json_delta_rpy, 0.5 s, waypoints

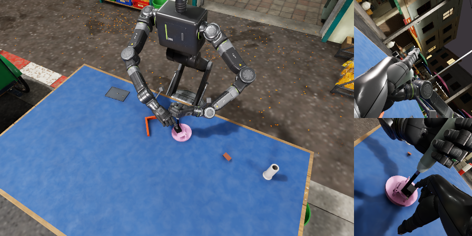R 542 197 60, -6 24 -97, 28 94 21, 69, tips 16 -10 124, 15 104 124, 6 43 74, -10 40 66, -21 39 60. L 517 189 229, -12 -97 22, -99 9 -14, 0, tips 68 -95 78, 21 -47 87, 5 -44 83, -11 -36 75, -28 -42 72. Base. Camera 1131 563 1065, -52 -28 -81, -46 89 -1

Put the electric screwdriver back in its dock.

{"right": {"position": {"x": 0.0, "y": 0.1, "z": -0.3}, "thumb": {"thumb_x": 0.0, "thumb_y": -0.2, "thumb_z": 0.2}, "index": {"index_x": 0.1, "index_y": -0.2, "index_z": 0.3}, "middle": {"middle_x": -0.1, "middle_y": 0.3, "middle_z": -0.4}, "ring": {"ring_x": -0.1, "ring_y": 0.2, "ring_z": -0.8}, "little": {"little_x": -0.7, "little_y": 0.0, "little_z": -0.2}}, "left": {"position": {"x": -0.7, "y": 0.1, "z": 1.0}, "rotation": {"roll": 0.3, "pitch": -0.1, "yaw": 0.0}, "thumb": {"thumb_x": -3.1, "thumb_y": -0.9, "thumb_z": 1.3}, "index": {"index_x": 0.0, "index_y": 1.0, "index_z": -5.0}, "middle": {"middle_x": 0.0, "middle_y": -0.1, "middle_z": -5.6}, "ring": {"ring_x": -0.3, "ring_y": -0.9, "ring_z": -5.2}, "little": {"little_x": -0.1, "little_y": -0.1, "little_z": -1.6}}, "base": {"forward": -0.1, "left": 0.0, "turn_left": 0.0}}
